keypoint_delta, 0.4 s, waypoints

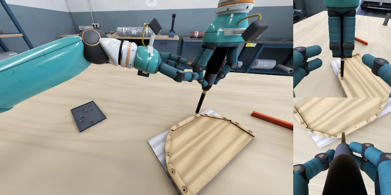R 183 126 261, 3 100 -6, -100 3 -6, 19, tips 0 -17 144, 12 19 146, -12 18 146. L 113 97 259, 97 25 6, 6 0 -100, 62, tips 0 40 139, 12 -39 140, -12 -39 140. Base. Head 12 36. Camera 298, 0 59 81, 100 0 0

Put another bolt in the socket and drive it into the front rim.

R498503499486500499515499501t500528485i500475489m500476489 L500500500500500504500500495t500500500i500500500m500500500 B500500500 E500500
